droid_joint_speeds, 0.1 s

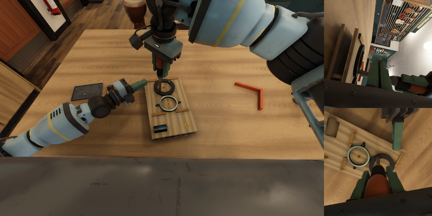R joints 124 10 -81 82 -90 95 -68, 537 11 184, 4 7 -100, 65 76 8, 37. L joints 65 46 -59 109 64 2 -102, 559 87 94, 62 -78 0, 0 0 100, 2. Torso joints 348. Base. Camera 199 2 473, 51 0 -86, 1 -100 0

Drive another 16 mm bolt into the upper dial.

[0.01, -0.10, 0.01, -0.27, 0.10, 0.09, -0.12, 0.75, 0.01, 0.00, -0.02, -0.01, 0.00, 0.01, 0.01, 1.00, 0.000, 0.000, 0.000, 0.00]
